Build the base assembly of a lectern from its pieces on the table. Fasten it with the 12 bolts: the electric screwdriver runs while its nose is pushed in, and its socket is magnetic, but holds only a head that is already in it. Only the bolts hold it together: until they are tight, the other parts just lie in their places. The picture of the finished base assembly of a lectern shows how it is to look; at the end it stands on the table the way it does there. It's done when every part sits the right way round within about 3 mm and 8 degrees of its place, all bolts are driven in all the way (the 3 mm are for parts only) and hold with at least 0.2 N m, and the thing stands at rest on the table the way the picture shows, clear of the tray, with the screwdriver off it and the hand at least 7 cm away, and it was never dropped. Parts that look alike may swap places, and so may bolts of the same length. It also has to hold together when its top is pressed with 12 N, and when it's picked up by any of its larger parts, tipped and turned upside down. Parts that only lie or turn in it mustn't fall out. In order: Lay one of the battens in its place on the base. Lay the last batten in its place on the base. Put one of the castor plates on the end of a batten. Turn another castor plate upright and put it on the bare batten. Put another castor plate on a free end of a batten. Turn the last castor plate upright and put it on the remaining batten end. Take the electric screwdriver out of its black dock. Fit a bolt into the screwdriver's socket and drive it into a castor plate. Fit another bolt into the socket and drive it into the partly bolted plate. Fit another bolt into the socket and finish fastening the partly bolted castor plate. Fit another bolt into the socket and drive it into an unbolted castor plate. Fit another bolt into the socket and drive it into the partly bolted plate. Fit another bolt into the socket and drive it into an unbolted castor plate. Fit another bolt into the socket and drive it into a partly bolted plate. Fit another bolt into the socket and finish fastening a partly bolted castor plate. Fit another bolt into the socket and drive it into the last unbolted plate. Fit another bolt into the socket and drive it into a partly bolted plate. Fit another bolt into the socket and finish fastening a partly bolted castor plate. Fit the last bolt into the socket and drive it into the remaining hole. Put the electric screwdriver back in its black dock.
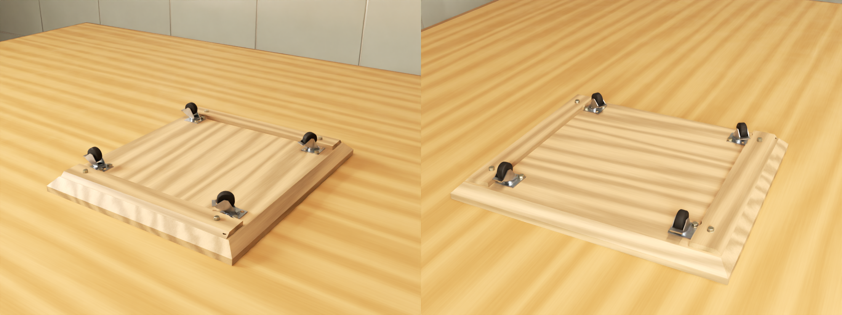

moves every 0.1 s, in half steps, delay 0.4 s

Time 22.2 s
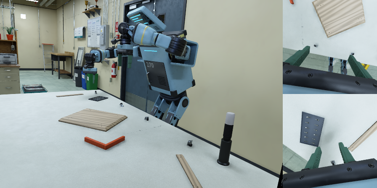C512 R391574687500600500400500508050e428508754 L478523560501600500445500583110e549489539

R440540538500552502500
R454530529500542502500
R467520520500528502500
R481512513500516502500
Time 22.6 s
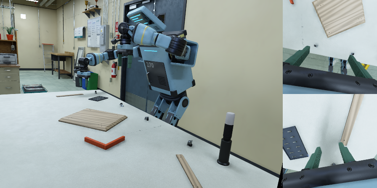C512 R375585698501600500416500554050e427513750 L478523560501600500445500583110e549489539

hold
R498500500
R500500500500500500500
hold
